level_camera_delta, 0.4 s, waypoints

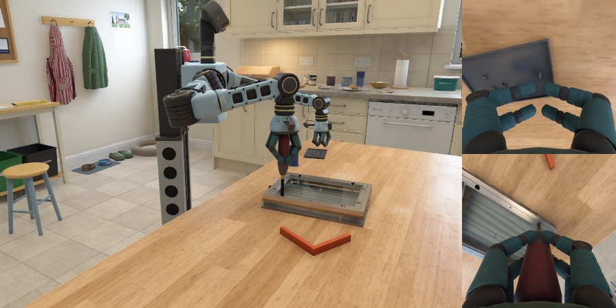R 156 316 1031, 0 100 -3, -99 -1 -11, 7, tips 19 -12 129, 19 11 129, -19 11 128, -19 -12 129. L 442 463 1674, 6 100 -4, 52 0 85, 7, tips 19 12 109, 19 -12 109, -19 -12 109, -19 12 109. Base. Camera 485, 0 28 96, 100 1 0

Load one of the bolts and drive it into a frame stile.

R500501501500500500493t498512494i503481490m503483491r503519490 L500500500500500500501t500500500i500499500m500499499r500501499 B500500500
